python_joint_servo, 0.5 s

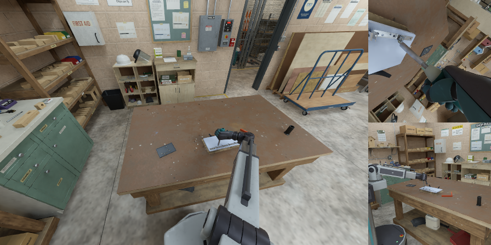R joints 40 76 97 78 -88 161, 646 -209 193, 97 24 -10, -26 95 -20, 0, tips 35 65 102, 19 32 73, 5 28 74, -8 26 68, -20 27 68. Torso joints 645. Base. Camera 36 155 872, 73 -13 -67, -18 -98 0
arm.servo_j([0.690, 1.334, 0.097, 1.370, -1.531, 2.804])
arm.gripper.move(0.000)
arm.move_thumb(0.035, 0.065, 0.102)
arm.move_index(0.019, 0.032, 0.073)
arm.move_middle(0.005, 0.028, 0.074)
arm.move_ring(-0.008, 0.026, 0.068)
arm.move_little(-0.020, 0.027, 0.068)
torso.move(0.645)
base.move(0.000, 0.000, 0.000)

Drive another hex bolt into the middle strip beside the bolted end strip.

arm.servo_j([0.689, 1.323, 0.097, 1.366, -1.527, 2.796])
arm.move_thumb(0.034, 0.068, 0.100)
arm.move_index(0.020, 0.031, 0.068)
arm.move_middle(0.005, 0.029, 0.073)
arm.move_ring(-0.009, 0.026, 0.060)
arm.move_little(-0.017, 0.027, 0.051)
